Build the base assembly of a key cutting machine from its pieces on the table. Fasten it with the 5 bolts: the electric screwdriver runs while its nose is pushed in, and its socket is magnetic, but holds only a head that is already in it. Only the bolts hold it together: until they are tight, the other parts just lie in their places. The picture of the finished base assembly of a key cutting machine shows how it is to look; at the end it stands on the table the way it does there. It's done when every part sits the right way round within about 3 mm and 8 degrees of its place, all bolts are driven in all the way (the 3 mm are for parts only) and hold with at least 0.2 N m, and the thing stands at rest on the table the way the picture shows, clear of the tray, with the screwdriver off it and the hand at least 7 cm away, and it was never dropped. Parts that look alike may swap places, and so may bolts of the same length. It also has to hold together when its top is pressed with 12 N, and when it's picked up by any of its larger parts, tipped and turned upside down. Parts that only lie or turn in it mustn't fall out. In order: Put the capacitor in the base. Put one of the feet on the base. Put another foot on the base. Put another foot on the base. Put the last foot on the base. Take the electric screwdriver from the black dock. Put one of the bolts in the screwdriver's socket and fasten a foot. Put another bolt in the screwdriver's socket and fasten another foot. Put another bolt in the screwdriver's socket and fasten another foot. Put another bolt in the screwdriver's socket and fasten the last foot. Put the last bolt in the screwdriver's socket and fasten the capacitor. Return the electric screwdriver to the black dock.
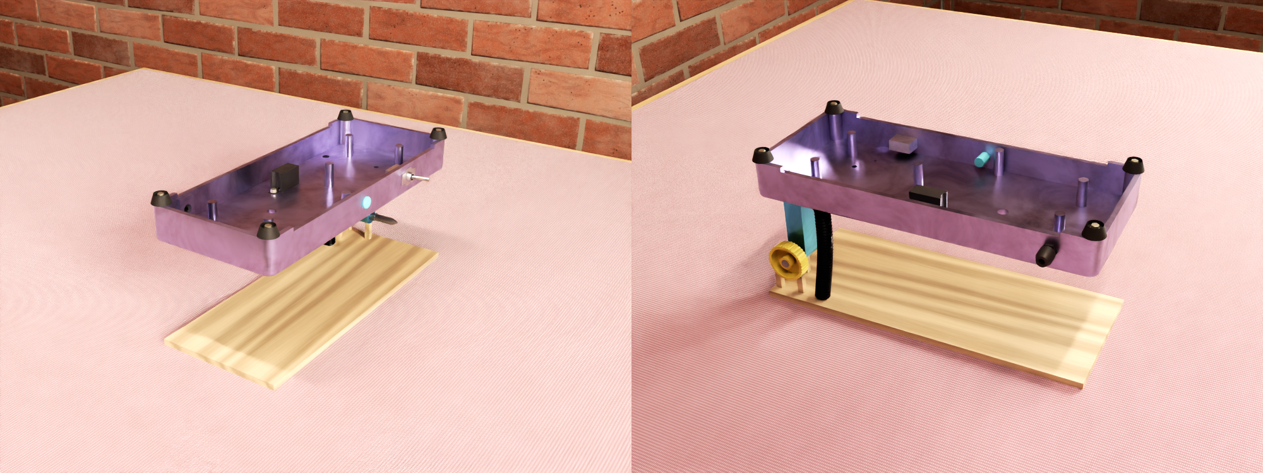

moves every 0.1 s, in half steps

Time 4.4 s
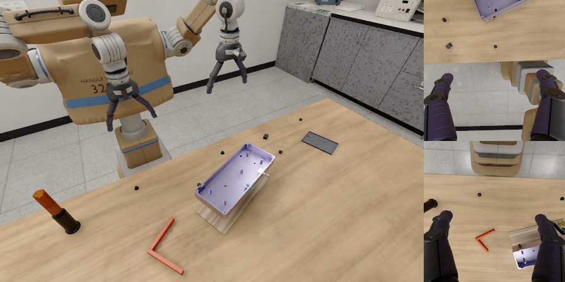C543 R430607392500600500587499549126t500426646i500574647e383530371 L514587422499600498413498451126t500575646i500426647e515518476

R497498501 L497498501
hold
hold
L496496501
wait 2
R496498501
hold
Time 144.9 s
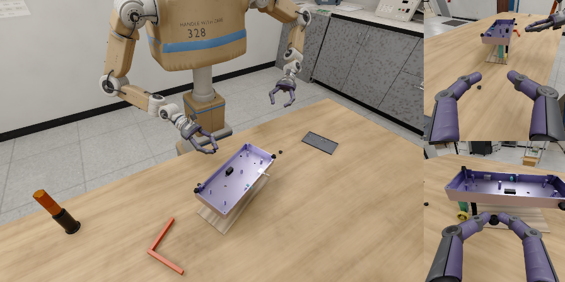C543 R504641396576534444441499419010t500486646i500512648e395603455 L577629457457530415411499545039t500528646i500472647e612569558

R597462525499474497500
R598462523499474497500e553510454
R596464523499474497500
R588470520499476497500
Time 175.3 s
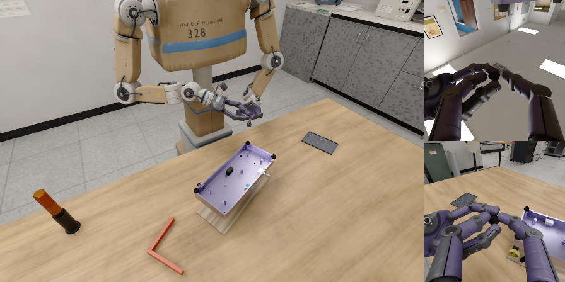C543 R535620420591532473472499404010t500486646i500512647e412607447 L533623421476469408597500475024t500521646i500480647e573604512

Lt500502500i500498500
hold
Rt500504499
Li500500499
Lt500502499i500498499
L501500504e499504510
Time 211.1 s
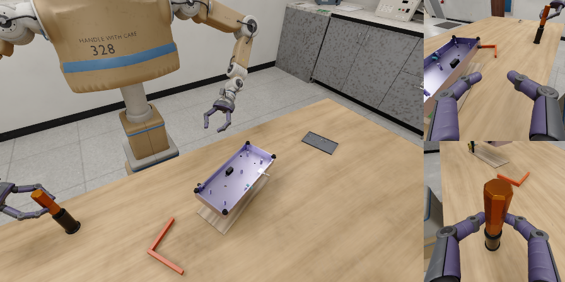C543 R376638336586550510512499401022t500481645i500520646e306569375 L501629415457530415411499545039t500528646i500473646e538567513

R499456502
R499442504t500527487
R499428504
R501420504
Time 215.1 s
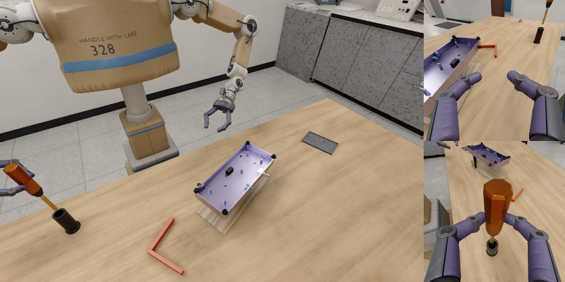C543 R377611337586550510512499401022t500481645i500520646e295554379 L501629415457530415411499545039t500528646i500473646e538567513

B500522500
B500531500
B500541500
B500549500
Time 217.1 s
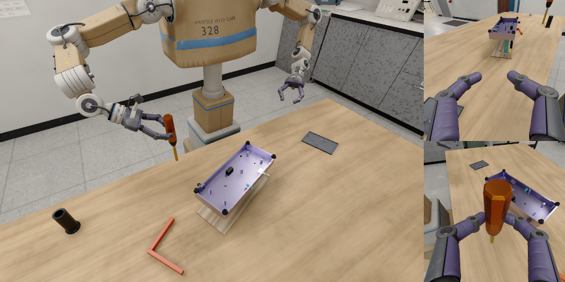C543 R466610386586550510512499401022t500481645i500520646e383554428 L590630465457530415411499545039t500528646i500473646e626567563

hold
hold
hold
hold
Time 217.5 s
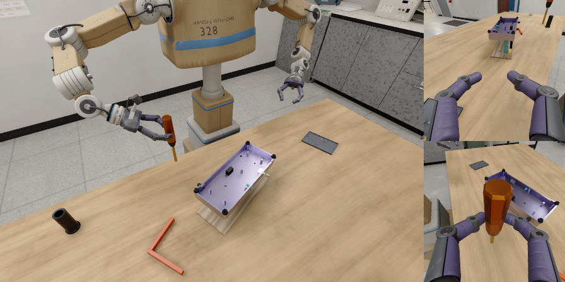C543 R465611386586550510512499401022t500481645i500520646e383554428 L589629465457530415411499545039t500528646i500473646e626567563

hold
hold
hold
hold
hold
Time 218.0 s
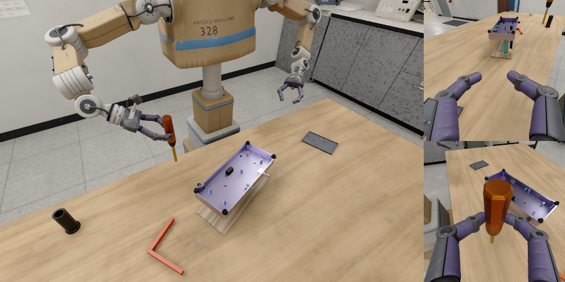C543 R465611386586550510512499401022t500481645i500520646e383554428 L589629465457530415411499545039t500528646i500473646e626567563

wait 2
R499502504 L499504502e497510503
R499516504e503530499 L499518502e493528510
R501532504e504550499 L499536504e491548514
R501546503e504564499 L501548504e491560514
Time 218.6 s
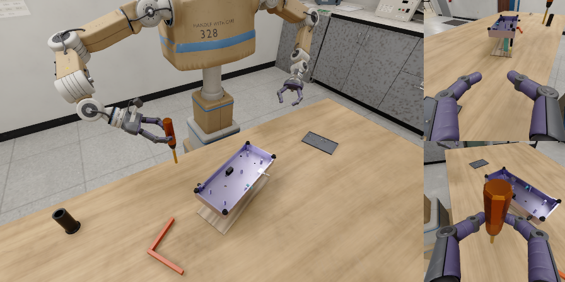C543 R465615386586550510512499401022t500481645i500520646e384559428 L589634465457530415411499545039t500528646i500473646e624572564

R499554502e503570499 L501554503e492568512
R499560502e503576499 L499562502e493574510
R501560504e500576500 L499562502e494576511
R499554504e498570499 L501556503e496572511
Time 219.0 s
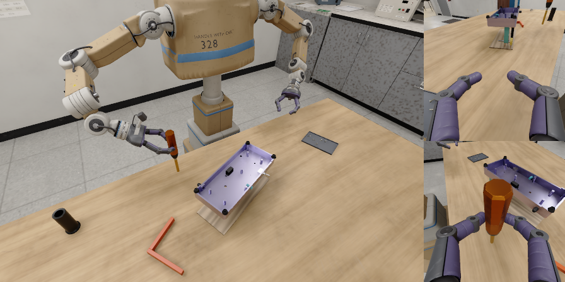C543 R465627386586550510512499401022t500481645i500520646e385573429 L589646465457530415411499545039t500528646i500473646e622586566

R499546504e496564499 L499548502e498566512
R499530502e494548498 L499532502e500552513
R501516503e496534499 L499518502e500538513
L501502503
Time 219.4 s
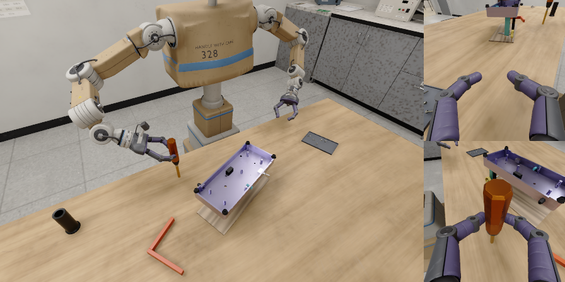C543 R465635386586550510512499401022t500481645i500520646e385584429 L589654465457530415411499545039t500528646i500473646e620596569

hold
hold
hold
hold
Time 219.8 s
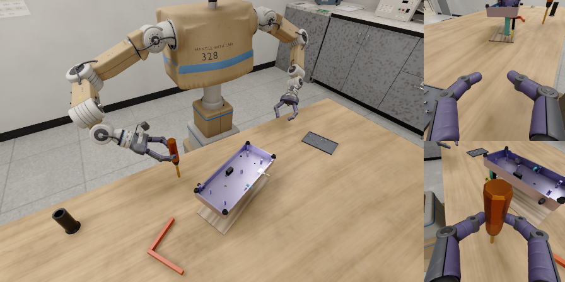C543 R465635386586550510512499401022t500481645i500520646e385584429 L589654465457530415411499545039t500528646i500473646e621596569

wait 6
Lt500503501i500497501
Lt500514503i500486503
Lt500529504i500470504
Lt500536501i500464501
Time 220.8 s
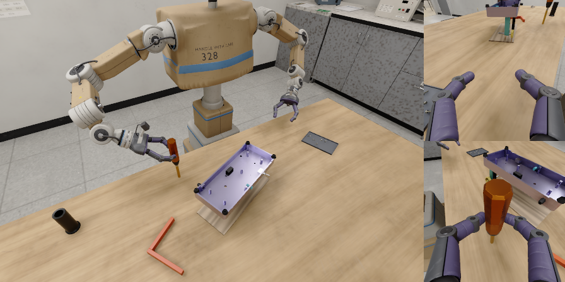C543 R465635386586550510512499401022t500481645i500520646e385584429 L589654465457530415411499545079t500548650i500453651e621596569

Lt500530498i500466497
Lt500518497
Lt500511497
hold
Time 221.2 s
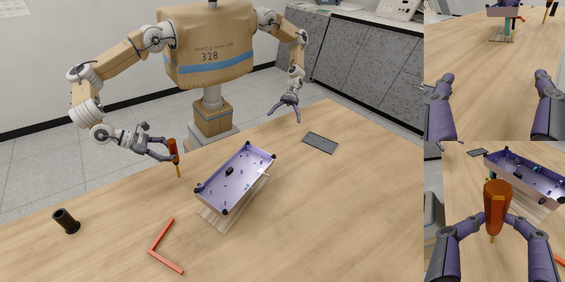C543 R465635386586550510512499401022t500481645i500520646e385584429 L589654465457530415411499545126t500574647i500427647e621596569

hold
Lt500500499
Lt500499500
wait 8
L504498501
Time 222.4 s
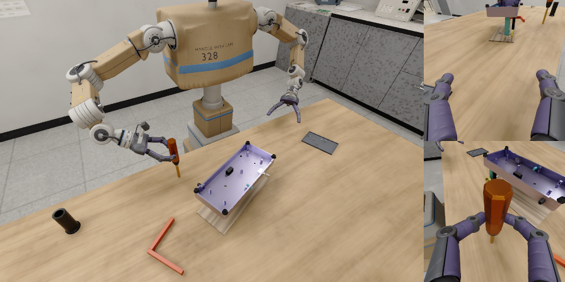C543 R465635386586550510512499401022t500481645i500520646e385584429 L589654465457530415411499545126t500575646i500426647e621596569

L514498496505500497500
L529498488513502494500
L554498477523502488500
Ri500460476 L577500470531504483500
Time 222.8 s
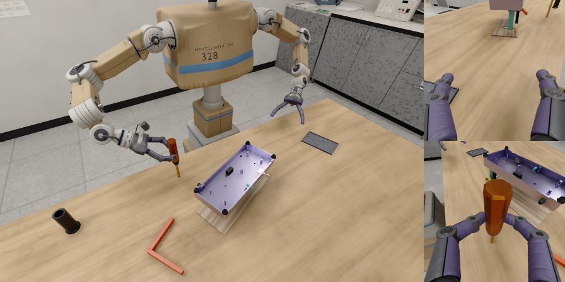C543 R465635386586550510512499401022t500481645i500520646e385584429 L595655462458539418411499545126t500575646i500426647e623594566

L592500462536504480500
L600500459541506477500
L605500456543506476500
L607498455545506477500
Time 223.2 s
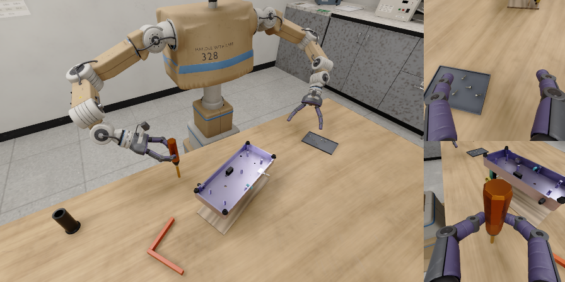C543 R465635386586550510512499401022t500481645i500519646e385584429 L615656453463565433413500549126t500575646i500426647e628592552

L598498456543504478500
L581498463538504481500
L557496474528504486500
L537496484520504490500
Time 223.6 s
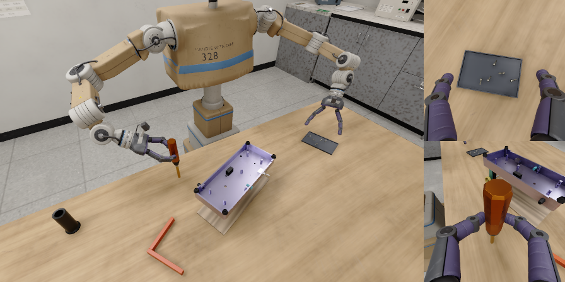C543 R465635386586550510512499401022t500481645i500519646e384584429 L632656445470583453414498551126t500575646i500426647e630588527

hold
L504500501
hold
hold
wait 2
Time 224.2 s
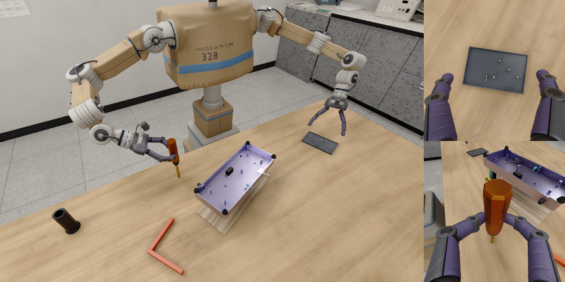C543 R465635386586550510512499401022t500481645i500519646e384584429 L634657444472586457415498552126t500575646i500426647e630586522

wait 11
Rt500526488
hold
hold
hold
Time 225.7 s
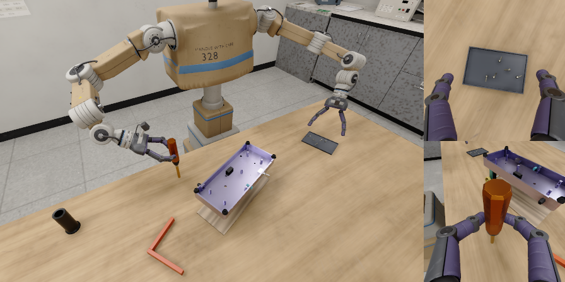C543 R465635386586550510512499401022t500481645i500519646e384584429 L634657444472586457415498552126t500575646i500426647e629586523

hold
hold
hold
hold
hold
hold
hold
hold
Rt500527487
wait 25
L499494502501502498500t500495500i500505500
L497488503501512496500
L495478503501526490500t500488500i500511500
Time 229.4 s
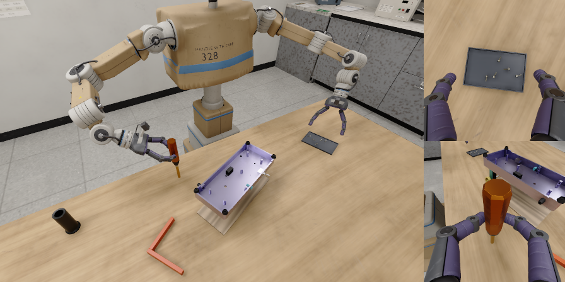C543 R465635386586550510512499401022t500481645i500519646e384584429 L634655444472587459418500557122t500570646i500431647e630586522

L490466499502548482500t500489500i500510500e501456458
L486460498504566476500t500490499i500510499e499436445
L484462497505578470500t500494499i500510499e492426434
L483474501506582468500t500495500i500510500
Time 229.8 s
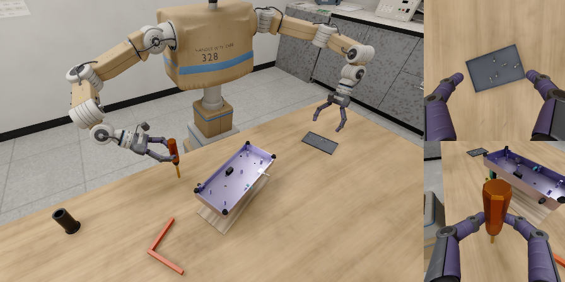C543 R465635386586550510512499401022t500481645i500519646e384584429 L631649443472593475455511588097t500558646i500444647e630575513

L484494499506582468500t500495500i500512500e473450433
L483518501507580471500t500494500i500512497
L484538499508580469500t500493500i500511494
L483556501507576471500t500492500i500513487
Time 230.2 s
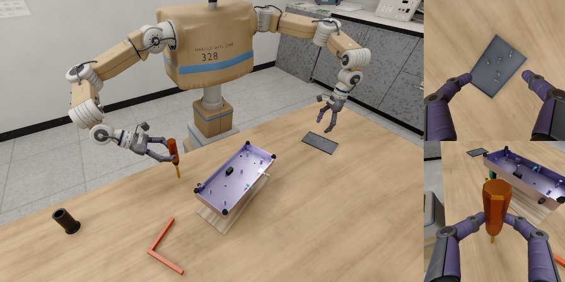C543 R465635386586550510512499401022t500481645i500519646e384584429 L627654443484598492513510599075t500550646i500459643e624568501

L484564499509574471500t500492498i500512486
L485562501508564475500t500492495i500511490
L489548503506546481500t500492492i500510495
L494532504504528489500t500490489i500510499
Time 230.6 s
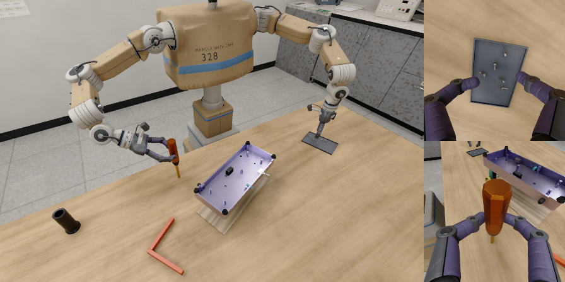C543 R465635386586550510512499401022t500481645i500519646e384584429 L624666443498600502552500585050t500539640i500473631e617572492

L497514503502512494500t500489489i500512500
Lt500491492i500511500
Lt500493496i500505500
Lt500494499i500504500
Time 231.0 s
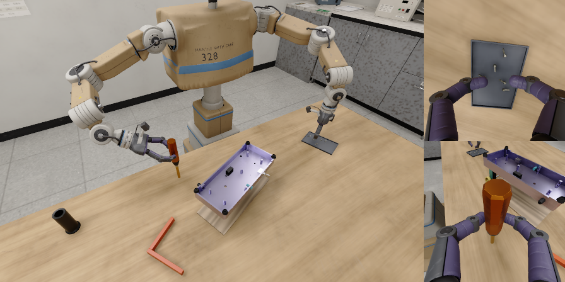C543 R465635386586550510512499401022t500481645i500519646e384584429 L624668443500600502554498584028t500528630i500483631e616573491

Lt500495500
Lt500492500
hold
L501498504t500495500
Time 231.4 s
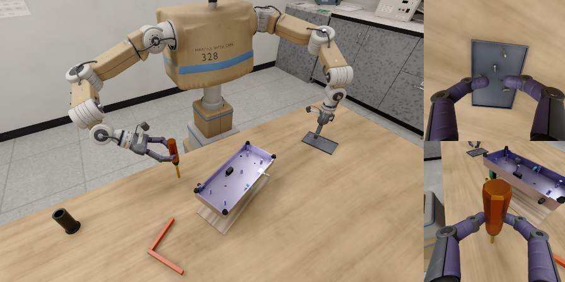C543 R465635386586550510512499401022t500481645i500519646e384584429 L624668443500600502554498584019t500520630i500485631e616573491

Lt500496500
Lt500496500
Lt500500499i500502499
Lt500497498i500507497
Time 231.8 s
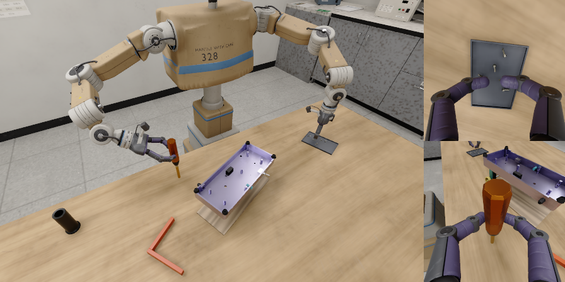C543 R465635386586550510512499401022t500481645i500519646e384584429 L624668443500600502554498584015t500517630i500486631e616573491

Lt500495496i500511494
Lt500494497
Lt500500502i500495502
hold
